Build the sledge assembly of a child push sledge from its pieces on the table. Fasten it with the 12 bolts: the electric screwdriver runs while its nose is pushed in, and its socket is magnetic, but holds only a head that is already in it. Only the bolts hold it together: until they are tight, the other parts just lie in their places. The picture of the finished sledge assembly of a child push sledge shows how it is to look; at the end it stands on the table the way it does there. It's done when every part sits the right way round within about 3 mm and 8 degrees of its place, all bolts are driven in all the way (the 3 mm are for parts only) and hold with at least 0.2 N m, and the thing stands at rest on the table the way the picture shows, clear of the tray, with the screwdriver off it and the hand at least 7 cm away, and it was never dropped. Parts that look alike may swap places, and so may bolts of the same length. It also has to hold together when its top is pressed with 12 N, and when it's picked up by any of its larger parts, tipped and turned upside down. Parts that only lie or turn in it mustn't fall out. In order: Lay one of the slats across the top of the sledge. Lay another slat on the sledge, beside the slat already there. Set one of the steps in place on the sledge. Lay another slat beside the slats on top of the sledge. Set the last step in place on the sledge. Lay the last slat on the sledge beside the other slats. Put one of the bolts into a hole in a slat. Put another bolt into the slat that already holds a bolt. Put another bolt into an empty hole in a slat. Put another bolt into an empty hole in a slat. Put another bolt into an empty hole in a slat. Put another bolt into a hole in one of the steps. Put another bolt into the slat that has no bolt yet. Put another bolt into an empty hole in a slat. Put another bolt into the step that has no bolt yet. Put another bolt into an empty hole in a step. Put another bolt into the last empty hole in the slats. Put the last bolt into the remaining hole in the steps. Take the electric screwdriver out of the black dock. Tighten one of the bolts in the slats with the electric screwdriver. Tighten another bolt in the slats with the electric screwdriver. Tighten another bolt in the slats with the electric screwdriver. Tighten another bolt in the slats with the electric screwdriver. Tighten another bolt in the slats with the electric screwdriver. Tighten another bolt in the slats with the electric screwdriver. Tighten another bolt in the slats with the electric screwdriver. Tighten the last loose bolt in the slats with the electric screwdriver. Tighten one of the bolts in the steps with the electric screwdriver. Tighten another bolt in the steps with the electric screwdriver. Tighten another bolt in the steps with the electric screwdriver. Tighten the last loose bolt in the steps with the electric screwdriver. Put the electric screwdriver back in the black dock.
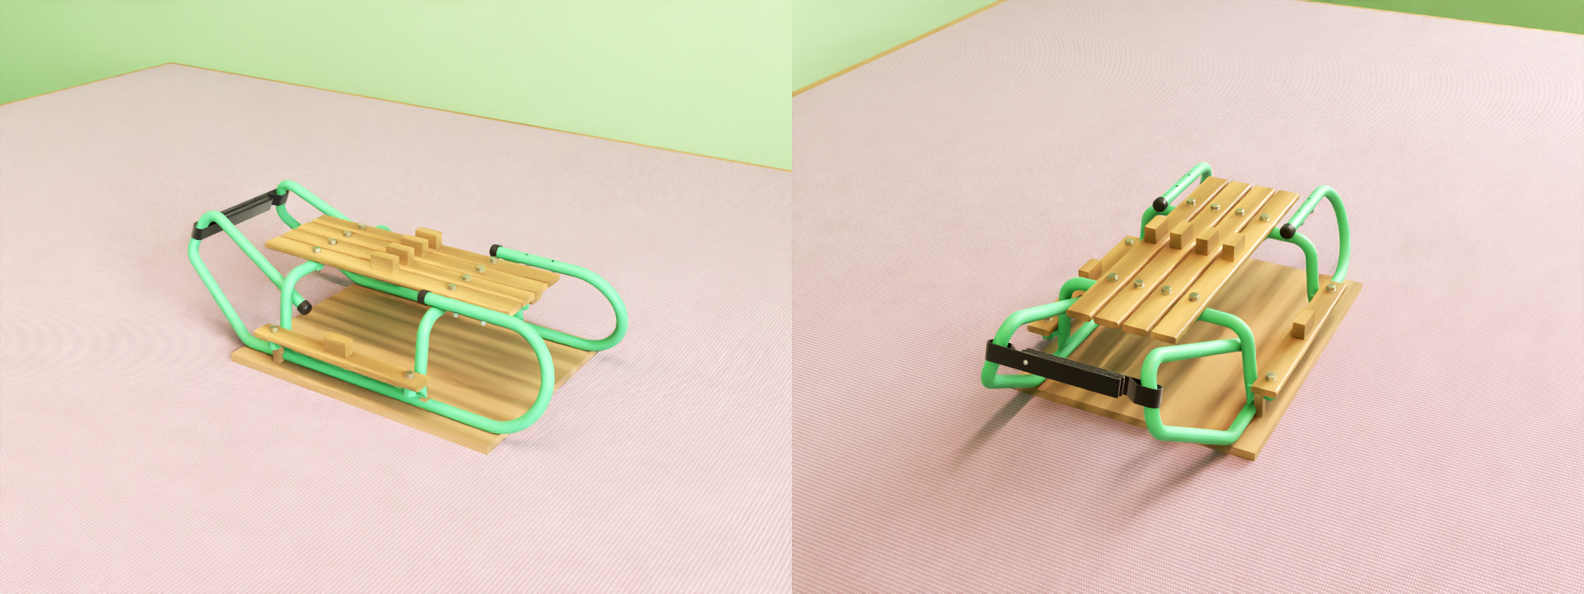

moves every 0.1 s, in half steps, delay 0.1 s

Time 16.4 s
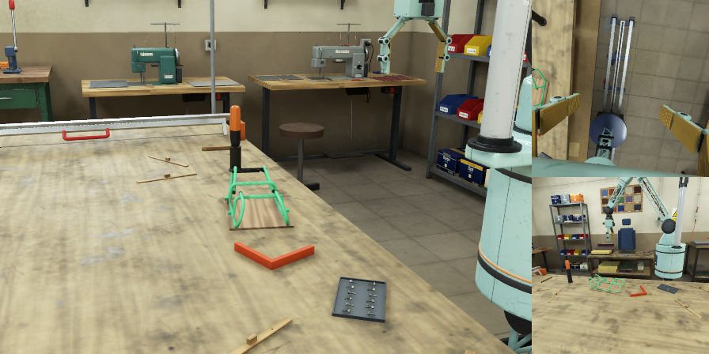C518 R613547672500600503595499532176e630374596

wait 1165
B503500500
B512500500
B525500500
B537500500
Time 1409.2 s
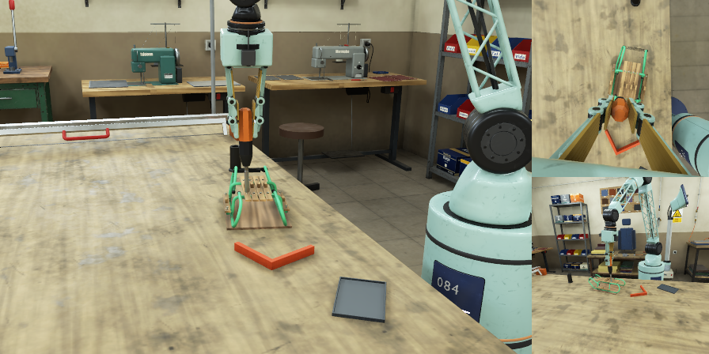C518 R488573590499599517599498515033e577414557

hold
R500500503
hold
hold
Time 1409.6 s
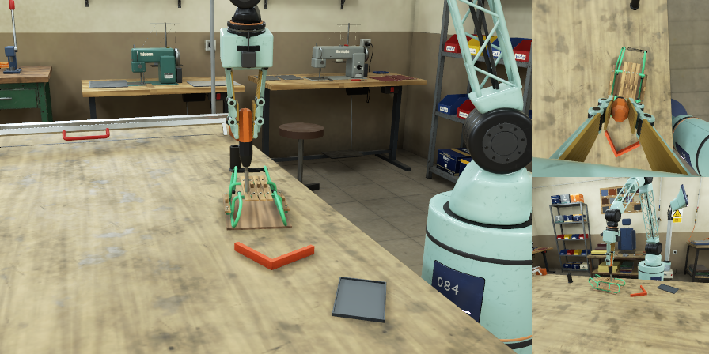C518 R488573589499598517599498515033e577414557

R500500500
hold
hold
hold
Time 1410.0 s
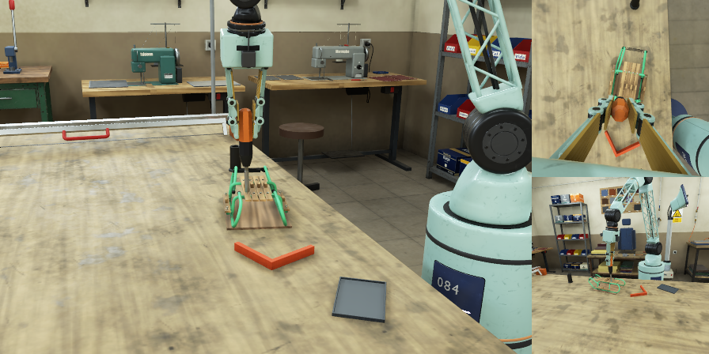C518 R488573589499598518599498515033e577414557

hold
hold
hold
hold
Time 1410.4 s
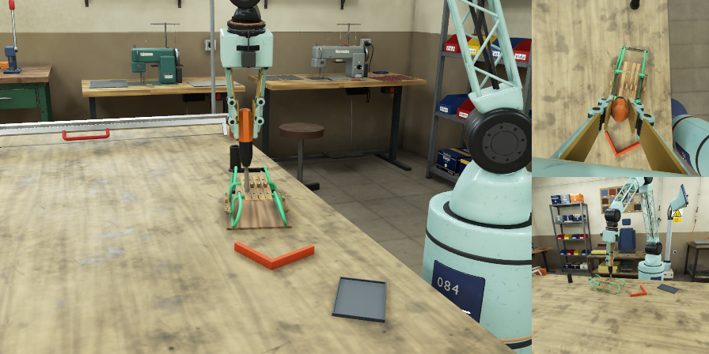C518 R488573589499598518599498515033e577414557

hold
hold
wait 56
R500502500
R500504500
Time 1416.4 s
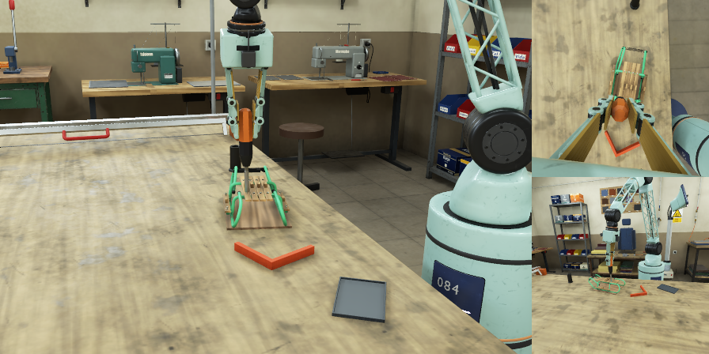C518 R488573589499598518599498515033e577414557

R499506499
R500506500
R500508500
hold
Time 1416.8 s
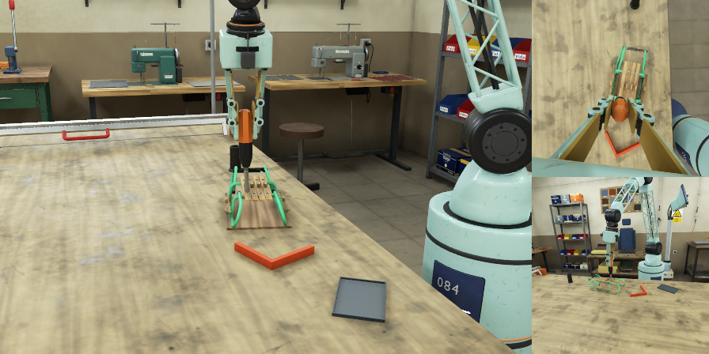C518 R488574589499598518599498515033e576414557

hold
R500506500
hold
hold
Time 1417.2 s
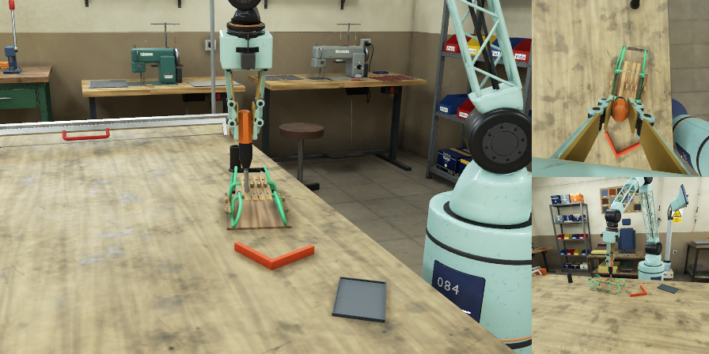C518 R488574589499598518599498515033e576414557

hold
hold
R501506501
hold
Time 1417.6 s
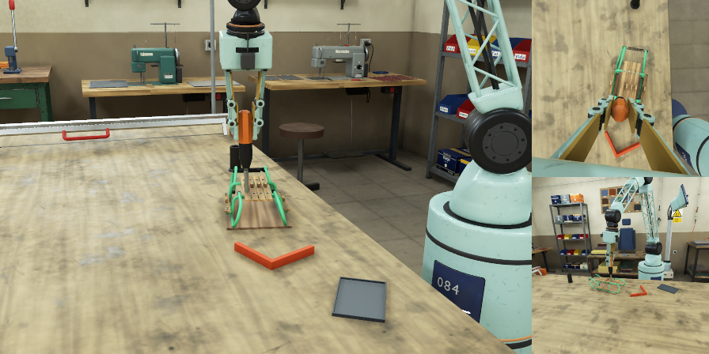C518 R488574589499598518599498515033e576414557

hold
hold
hold
hold
